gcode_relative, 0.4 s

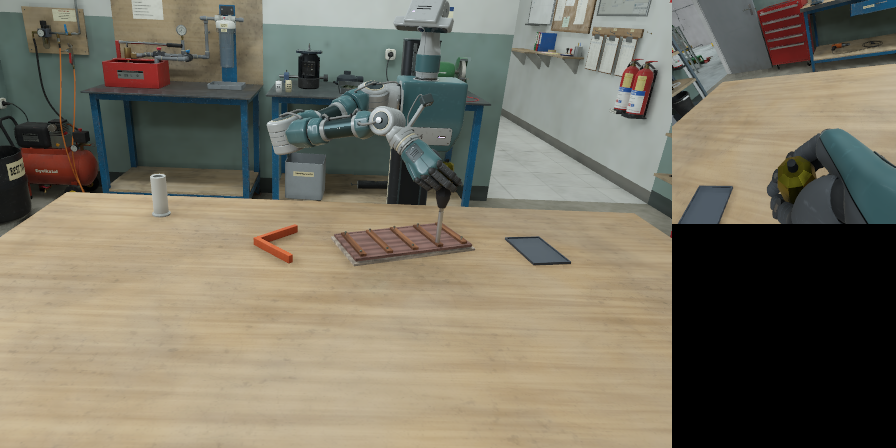R 561 -4 170, -3 76 -65, 100 -1 -5, 0, tips 15 40 122, 24 48 123, 6 50 123, -10 44 55, -22 42 51. Base. Camera 1684 -306 527, -92 2 -38, 1 100 4

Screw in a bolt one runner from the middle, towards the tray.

G4 P0
